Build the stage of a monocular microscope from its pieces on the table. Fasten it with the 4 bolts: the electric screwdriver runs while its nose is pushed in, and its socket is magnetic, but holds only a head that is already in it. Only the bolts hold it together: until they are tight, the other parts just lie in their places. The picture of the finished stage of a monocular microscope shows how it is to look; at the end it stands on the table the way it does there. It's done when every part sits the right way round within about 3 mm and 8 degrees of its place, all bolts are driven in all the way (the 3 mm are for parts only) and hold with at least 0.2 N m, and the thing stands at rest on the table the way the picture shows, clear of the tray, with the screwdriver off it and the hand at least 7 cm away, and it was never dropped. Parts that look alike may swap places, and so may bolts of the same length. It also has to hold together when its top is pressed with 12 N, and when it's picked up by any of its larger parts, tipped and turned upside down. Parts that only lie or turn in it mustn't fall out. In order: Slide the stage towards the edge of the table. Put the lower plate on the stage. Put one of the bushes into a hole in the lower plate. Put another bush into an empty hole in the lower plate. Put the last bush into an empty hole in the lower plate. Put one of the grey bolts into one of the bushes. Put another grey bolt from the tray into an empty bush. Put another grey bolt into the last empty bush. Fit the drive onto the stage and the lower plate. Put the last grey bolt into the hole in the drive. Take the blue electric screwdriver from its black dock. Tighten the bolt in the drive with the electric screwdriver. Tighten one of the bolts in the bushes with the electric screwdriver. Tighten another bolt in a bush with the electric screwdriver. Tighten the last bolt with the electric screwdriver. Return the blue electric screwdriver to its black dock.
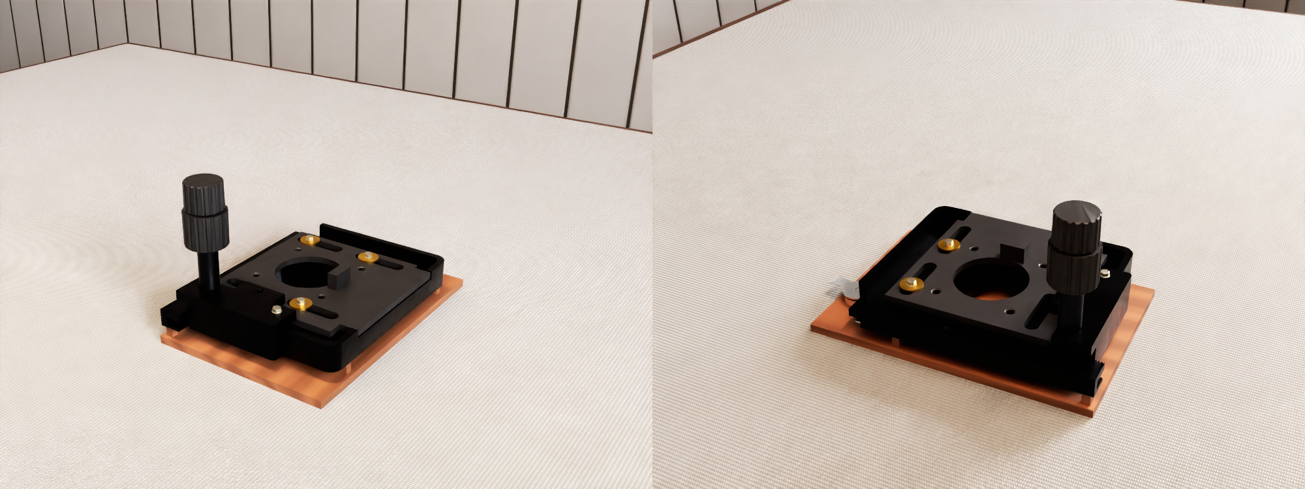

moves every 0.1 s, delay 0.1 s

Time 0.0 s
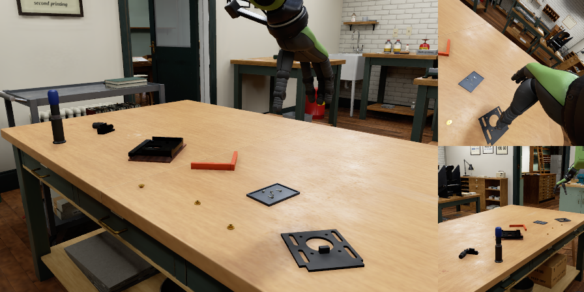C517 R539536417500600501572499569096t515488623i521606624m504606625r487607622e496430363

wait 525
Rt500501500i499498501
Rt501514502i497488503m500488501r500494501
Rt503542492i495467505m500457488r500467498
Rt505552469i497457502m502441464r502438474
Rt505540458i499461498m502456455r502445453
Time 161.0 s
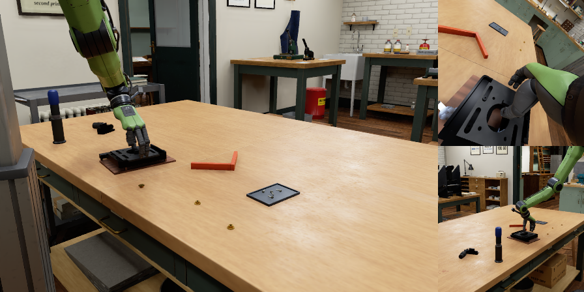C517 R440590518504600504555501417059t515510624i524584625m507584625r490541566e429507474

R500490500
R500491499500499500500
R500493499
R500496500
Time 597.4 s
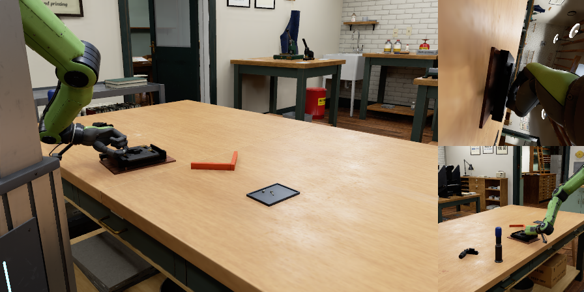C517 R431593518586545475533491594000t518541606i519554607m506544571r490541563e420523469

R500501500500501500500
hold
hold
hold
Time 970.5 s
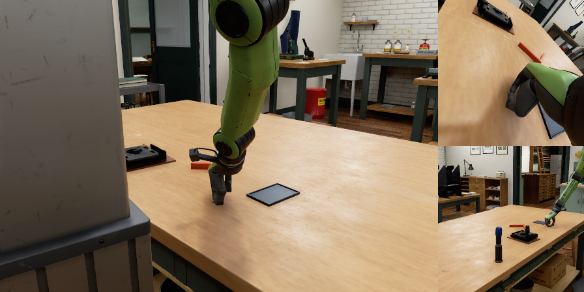C517 R501605453497600500485500599000t518540606i519554607m507543570r490541563e513497388

hold
R499502500500501500500
R500500500500500500500
Ri500500501
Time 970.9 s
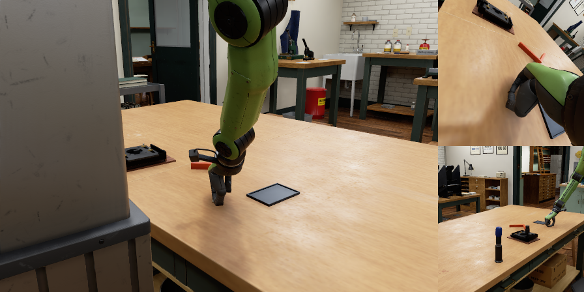C517 R500605453497600500485500599000t518540606i519554607m507543570r490541563e512497389

hold
hold
hold
hold
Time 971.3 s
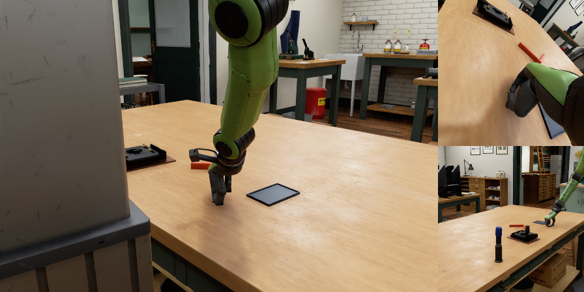C517 R500605453497600500485500599000t518540606i519554608m507544570r490541563e512497389

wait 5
Rt500499500i500501500
Rt500498500i500502500
Rt500497500i500503500
Rt500498500
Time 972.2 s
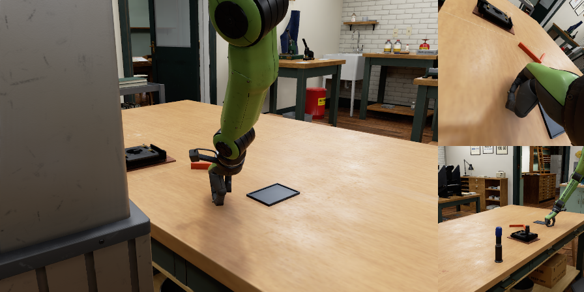C517 R500606453497600500485500599000t518538606i519555607m507544571r490541563e512497389

Rt500497500i499503500
Ri499504500
hold
hold
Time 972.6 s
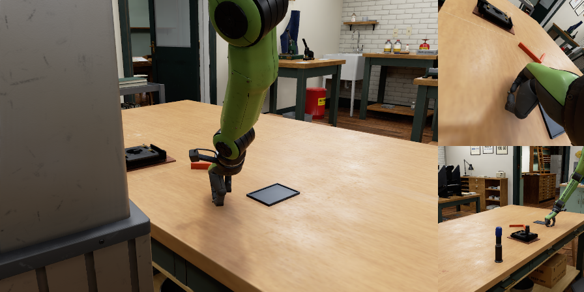C517 R500606453497600500485500599001t518536606i518559607m507544571r490541563e512497389

Rt500497500i500503500
Rt500496500i500504501m500500502r500500501
Rr500499502
Rm500500503
Ri499501501
Rr500500501
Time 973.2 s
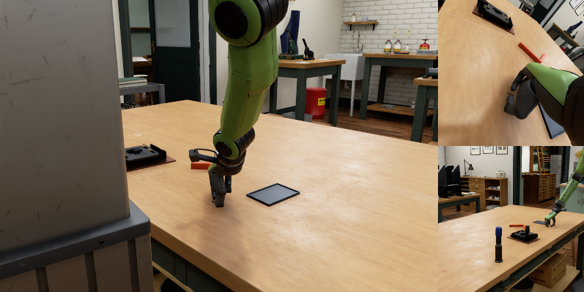C517 R500605453497600500485500599006t518532606i518562608m507543574r490540566e512497389

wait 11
R500498499
R500496499
R502493500
R503492501i500499500
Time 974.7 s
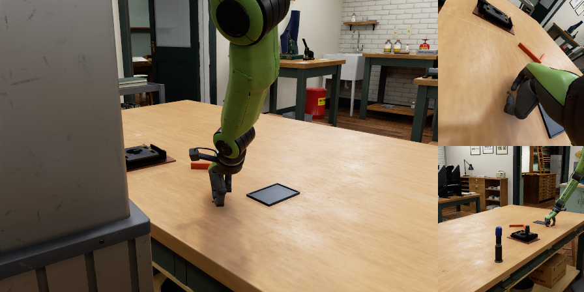C517 R501604453497600499485500599006t518532606i518563608m507543574r490540566e514496388

R504493501500500500500
R504495501
R503496500
R501497500
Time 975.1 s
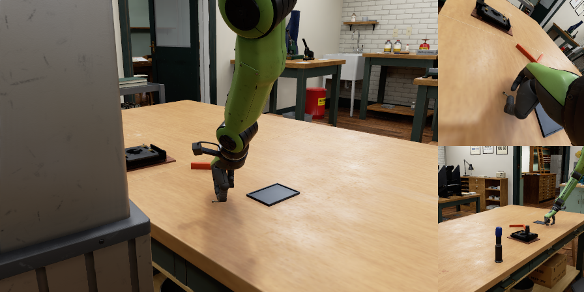C517 R502602454497600499485500599006t518532606i518562608m507543574r490540566e516494388

hold
hold
hold
hold
hold
hold
R500500500
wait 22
R502497501501498500500t500501500i500498499
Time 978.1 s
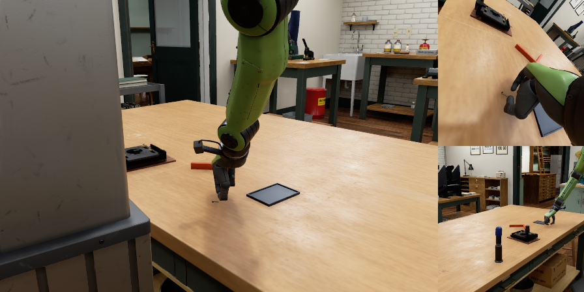C517 R503601454497600499485500599006t518532606i518562608m507543574r490540566e517494388

R507490503502495499500m500500499r500500499
R513482506502492498500m500500498r500500498
R516474509503488497500
R515469511504484497500
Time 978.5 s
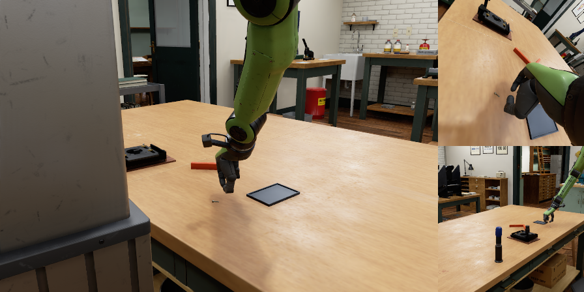C517 R508592457500600503470497595004t518533606i518560607m507543572r490540564e523487391

R511468509503483498500m500500502r500500502
R506469505501483499500r500500502
R501470503500482499500
R497473501500482499500
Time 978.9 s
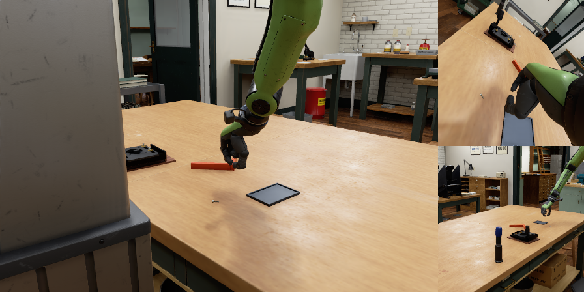C517 R510581459501600505450496586004t518533606i518560607m507543574r490540566e533473398

R494475498499482500500
R491477495498483501500
R488478493496483501500
R487481491496484501500
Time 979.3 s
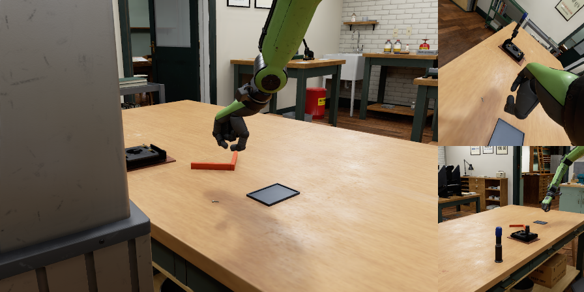C517 R507571458500600502429498570004t518533606i518560607m507543574r490540566e537461407

R488486490496487501500
R491490491497490501500
R495493494498494501500
R498496497499497501500
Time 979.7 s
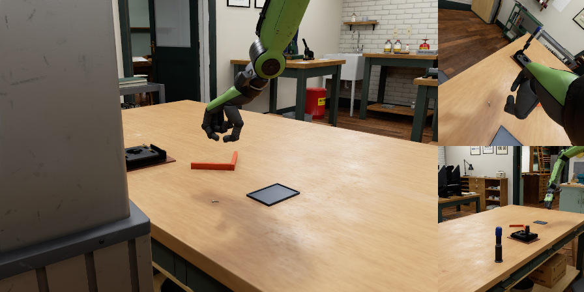C517 R503567454499600498419500559004t518533606i518560607m507543574r490540566e538454413

hold
R499499500
R499499500500500500500
hold
hold
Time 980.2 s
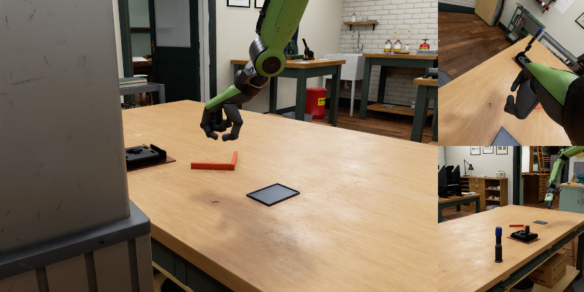C517 R502566454498600497418500558004t518533606i518560607m507543574r490540566e538453413

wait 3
B503500502
R498499501500499500500 B511500508
R494497504 B521500518
R488496508500497499500 B532501527
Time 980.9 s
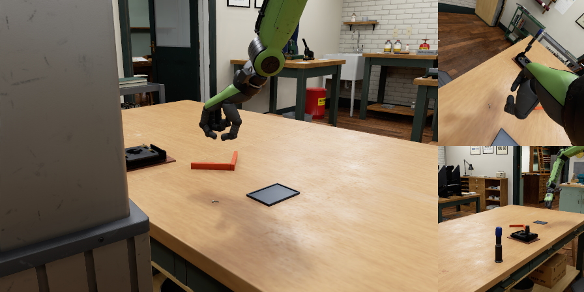C517 R499566457498600498417499556004t518533606i518560607m507543574r490540566e534453420

R485495511501496499500 B542501535
R485494510 B550502541
R488494507500497500500 B557502547
R491495504 B562503550
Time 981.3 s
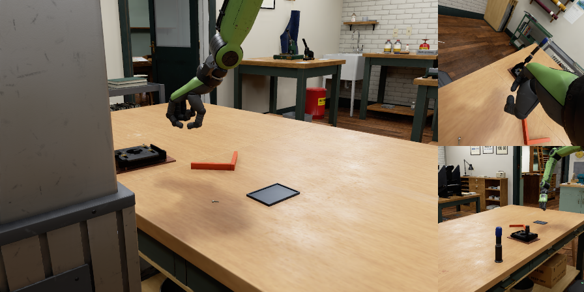C517 R471564482499600498410499543004t518533606i518560607m507543574r490540566e512451452

R493496502500498500500 B567503553
R493497502501498500500 B569504555
R494498502 B569504555
B567503553
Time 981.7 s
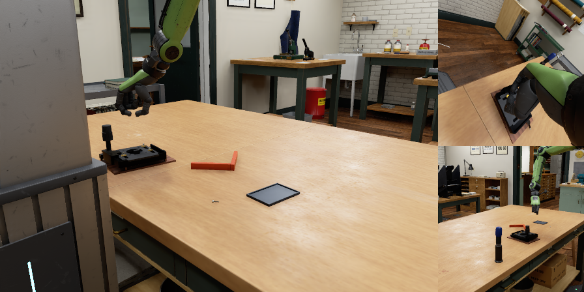C517 R430562510499600499403499525004t518533606i518560607m507543574r490540566e477451488

R501500498 B563503549
R505501496500501500500 B558503547
R506501497 B552502541
R507502498500502500500 B544502533
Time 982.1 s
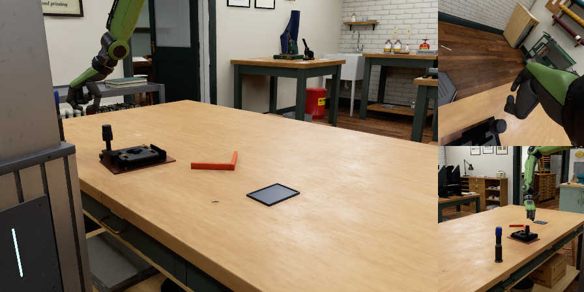C517 R392562528499600498401499511004t518533606i518560607m507543574r490540566e443451512

R509504498500503500500 B535501527
R512504497500503500500 B525501519
R515504497499503500500 B514501510
R516505498499503500500 B504501502
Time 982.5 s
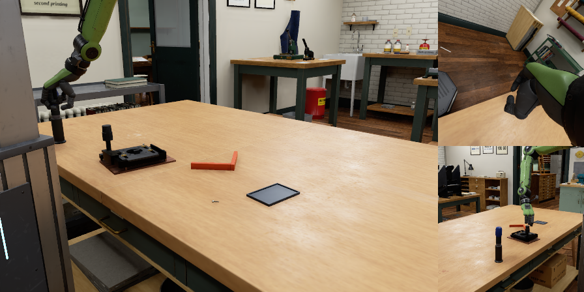C517 R374564535500600497400500507004t518533606i518560607m507543574r490540566e428452519

R516505498500503500500 B499501494
R516506498500503500500 B499501485
R515506499499504500500 B500501477
R514506499499504500500 B500501468
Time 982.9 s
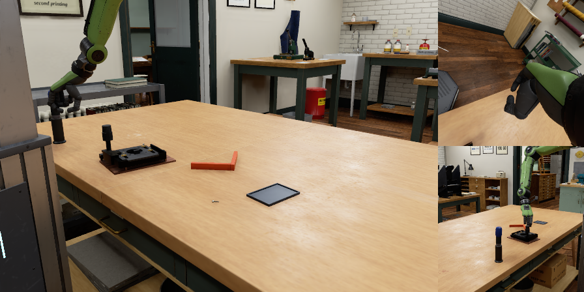C517 R385567534500600496401500515004t518533606i518560607m507543574r490540566e435454513

R514505499499503500500 B500501460
R515505497499503500500 B500501453
R515504496499503500500 B500501446
R514504496499503500500 B500501440
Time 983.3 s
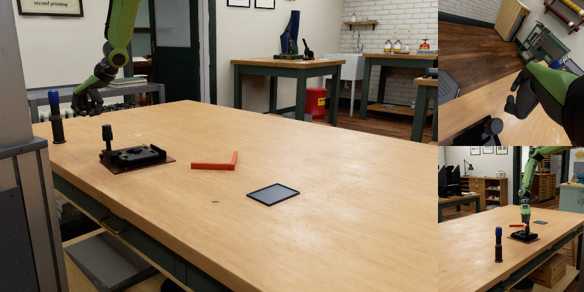C517 R405569530499600495405501532004t518533606i518560607m507543574r490540566e449456500

R512504497499503500500 B500501434
R510503496499502500500 B500501429
R510503495499502500500 B501501424
R509503495 B501501421
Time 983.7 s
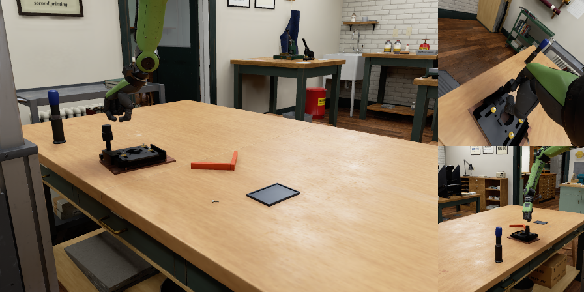C517 R432571518497600494415501553004t518533606i518560607m507543574r490540566e466457478

R507502495500502500500 B500501418
R505502496 B500501416
R503501496499501500500 B501501415
R501501498 B501501415
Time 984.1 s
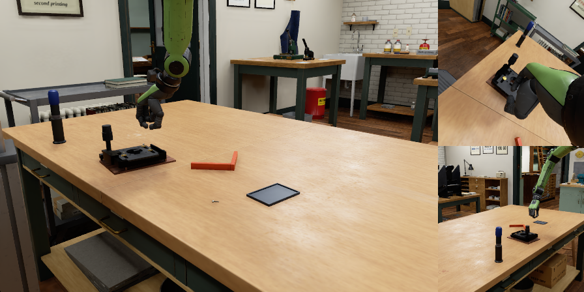C517 R458572496495600494432501574004t518533606i518560607m507543574r490540566e479457450

B501501415
B501501418
R499499501 B501501420
R498499503 B500501423
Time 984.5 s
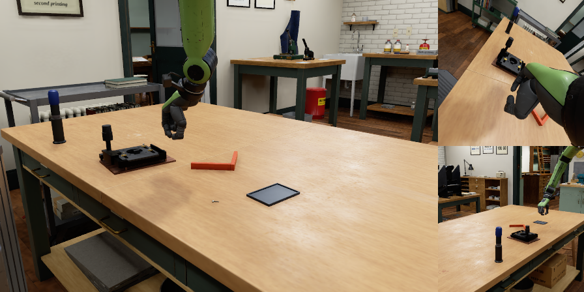C517 R476572471494600495453502588004t518533606i518560607m507543574r490540566e484457422

R497498505500499499500 B501501428
R496498506501498499500 B501501433
R495497508501498499500 B501501438
R496497509 B501501444
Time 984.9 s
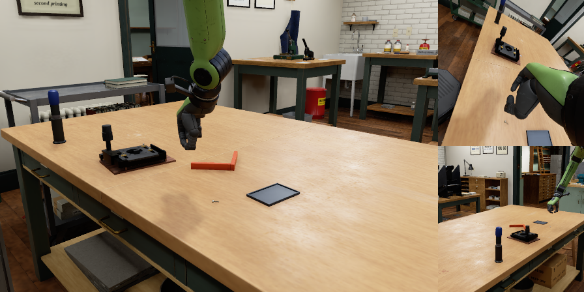C517 R484571449494600497470501595004t518533606i518560607m507543574r490540566e484457399

R496496510500498499500 B501501451
R496496512500497499500 B501501458
R496496513500497499500 B501501466
R495496514501497500500 B501501475
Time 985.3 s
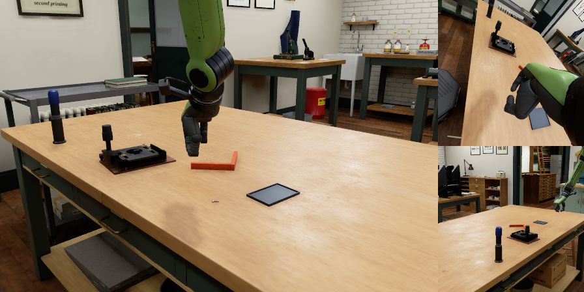C517 R487569437495600498481501598004t518533606i518560607m507543574r490540566e483455387

R495495515501497500500 B500501483
R496495515501497499500 B500501491
R496494514500497499500
R496495512500497499500
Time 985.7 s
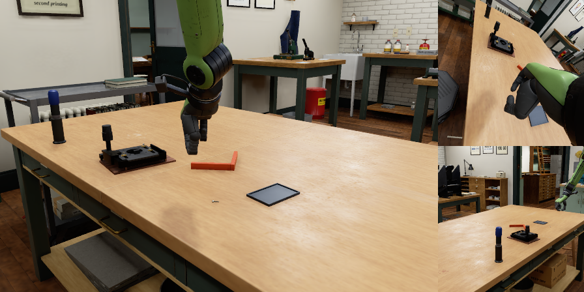C517 R486568438496600499481500598004t518533606i518560607m507543574r490540566e484454386

R497496509
R499498505501499500500
hold
hold
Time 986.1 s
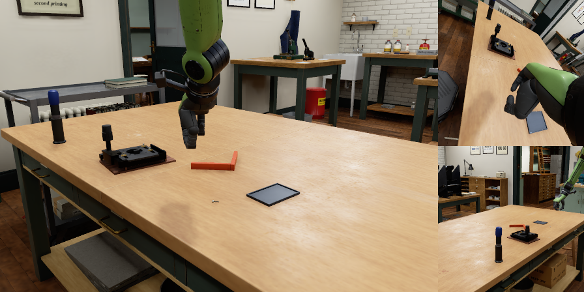C517 R486566441496600499478500598004t518533606i518560607m507543574r490540566e485454387

hold
hold
hold
hold
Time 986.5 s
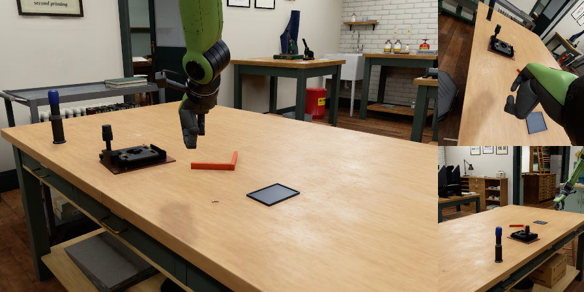C517 R486566441496600499478500598004t518533606i518560607m507543574r490540566e485454387

B500500500
hold
hold
hold
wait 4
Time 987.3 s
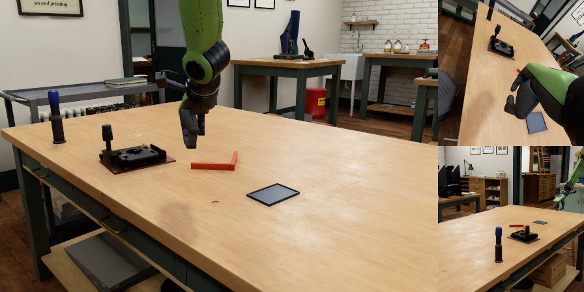C517 R486566441496600499478500598004t518533606i518560607m507543574r490540566e485454387

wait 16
R500500501500501500500
R502502502500504500500
R505504504500509500500
R508506506499514500500
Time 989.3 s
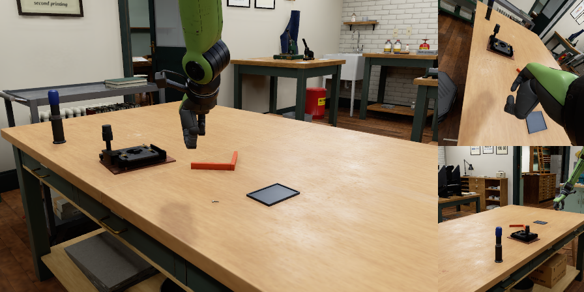C517 R486567442496600500482500598004t518533606i518560607m507543574r490540566e484455386

R510507506499517500500
R511508506499519501500
R511509504500519501500
R511510503500519500500
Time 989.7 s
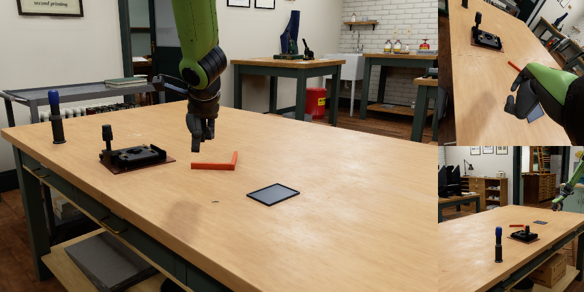C517 R491570444495600499508501600004t518533606i518560607m507543574r490540566e481460384

R511511503500518500500
R510511503500518500500
R510511502500519501500
R509511502500519501500
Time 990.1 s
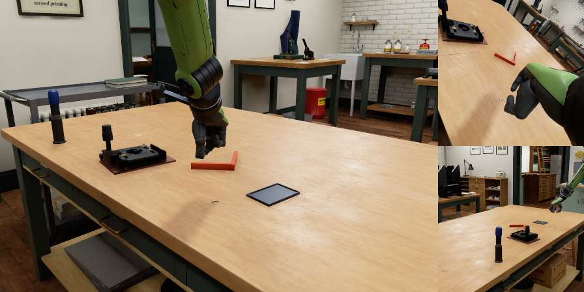C517 R495574445494600501534501594004t518533606i518560607m507543574r490540566e476467382

R509512502500518501500
R509512502500518501500
R508512502500519501500
R507513502500519501500
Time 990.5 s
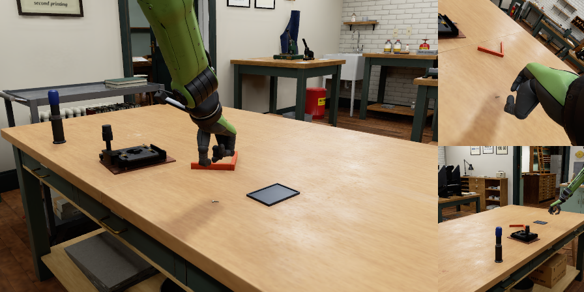C517 R499580446492600503562502579004t518533606i518560607m507543574r490540566e472474382

R507513502500518501500
R507512502501518501500
R507512503501518502500
R506512503500519501500
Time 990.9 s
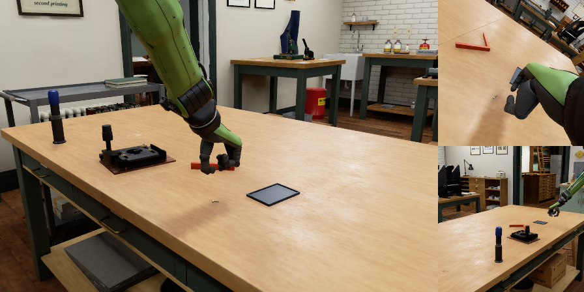C517 R502585446491599506578503562004t518533606i518560607m507543574r490540566e467482383

R506511504500519501500
R506510504500518501500
R506510504500518501500
R506510504500518501500
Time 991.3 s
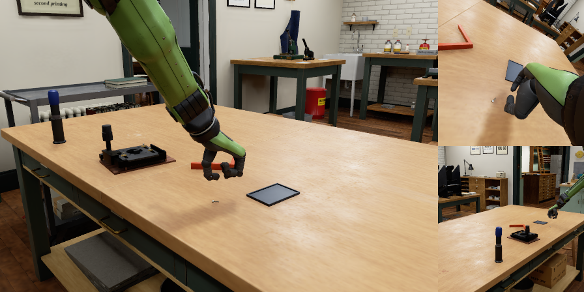C517 R504589447491599508592505538004t518533606i518560607m507543574r490540566e463489387

R506509505501519501500
R506508505501519501500
R506507504500518501500
R506505505500518500500
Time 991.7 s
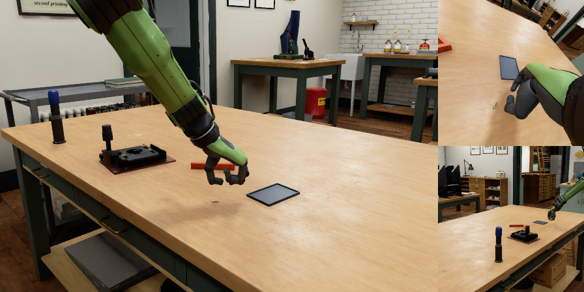C517 R507593449492599512599507512004t518533606i518560607m507543574r490540566e460494393

R506504505500519500500
R506503505500519500500
R506502505500518500500
R505501505501518500500
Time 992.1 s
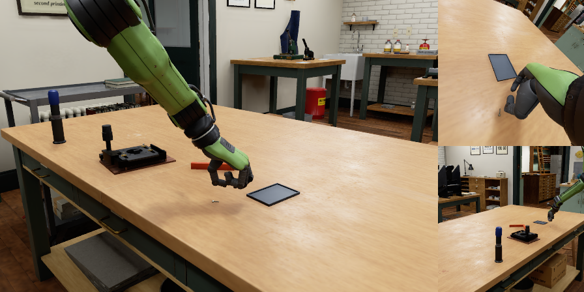C517 R509595451495599514598507484004t518533606i518560607m507543574r490540566e458498400

R504501504501519499500
R504500503500519499500
R503499504500518499500
R502500503500518499500
